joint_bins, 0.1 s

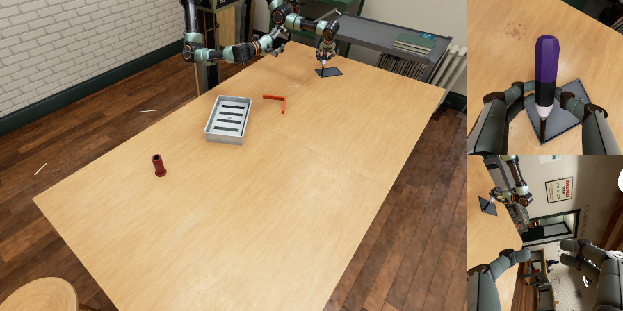R joints 19 24 93 108 -69 -60, 584 -155 364, 35 94 4, 11 -8 99, 40, tips 0 -29 129, 12 28 131, -12 28 131. L joints 39 4 54 -21 -100 -159, 580 369 71, -14 39 -91, 90 43 4, 24, tips 0 21 145, 12 -21 146, -12 -21 146. Torso joints 739. Base. Camera 1195 -1230 877, -45 52 -72, 76 65 -1

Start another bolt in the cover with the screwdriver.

128 128 128 128 128 128 82 128 128 128 128 128 128 128 128 128 128 128 128 128 128 128 20 128 128 128 128 128 128 128 128 128 128 128 128 128
